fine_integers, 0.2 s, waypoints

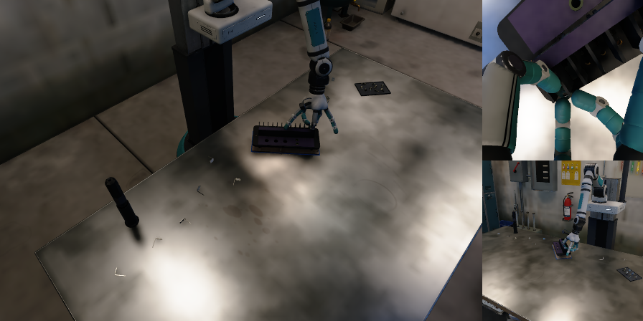R 611 -22 56, 20 -26 -95, -62 72 -32, 17, tips 0 -16 132, 104 -37 135, 11 14 131, -9 13 131, -96 -31 142. Base. Camera 1099 -891 973, -47 45 -76, 70 71 -1
61091,-2187,5575,-10437,28201,-4765,1718,0,-1591,13215,10393,-3715,13504,1084,1395,13120,-941,1318,13128,-9642,-3125,14154,0,0,0

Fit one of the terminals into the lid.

61044,-2187,5352,-10277,28197,-4590,1326,0,-1555,13198,10150,-3283,13760,878,1173,12954,-834,1185,12998,-9639,-3136,14116,0,0,0
